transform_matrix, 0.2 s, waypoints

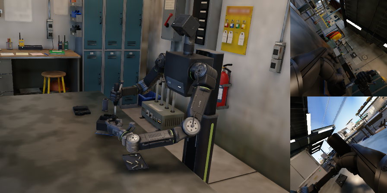R 427 -92 229, -25 97 5, 95 24 18, 0, tips 31 54 86, 16 29 61, 5 28 61, -7 24 59, -18 23 58. L 532 89 160, -36 -90 24, -93 37 0, 9, tips 15 -24 90, 14 -55 92, 5 -36 62, -8 -34 55, -18 -33 50. Base. Camera 1020 1390 699, -43 -86 -28, -90 43 6
right matrix: -0.162 0.954 -0.251 0.427 -0.091 0.238 0.967 -0.092 0.983 0.180 0.048 0.229; gripper: 0.000; thumb: 0.031 0.054 0.086; index: 0.016 0.029 0.061; middle: 0.005 0.028 0.061; ring: -0.007 0.024 0.059; little: -0.018 0.023 0.058
left matrix: 0.086 -0.929 -0.361 0.532 0.223 0.371 -0.902 0.089 0.971 -0.003 0.239 0.160; gripper: 0.009; thumb: 0.015 -0.024 0.090; index: 0.014 -0.055 0.092; middle: 0.005 -0.036 0.062; ring: -0.008 -0.034 0.055; little: -0.018 -0.033 0.050
base: 0.000 0.000 0.000

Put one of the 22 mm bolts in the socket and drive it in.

right matrix: -0.152 0.954 -0.258 0.427 -0.112 0.242 0.964 -0.092 0.982 0.175 0.071 0.226; thumb: 0.028 0.063 0.080; index: 0.018 0.038 0.043; middle: 0.005 0.039 0.046; ring: -0.009 0.036 0.042; little: -0.019 0.034 0.039
left matrix: 0.086 -0.929 -0.361 0.533 0.223 0.371 -0.901 0.088 0.971 -0.003 0.239 0.159; gripper: 0.010; thumb: 0.014 -0.025 0.090; middle: 0.005 -0.037 0.061; little: -0.018 -0.033 0.049
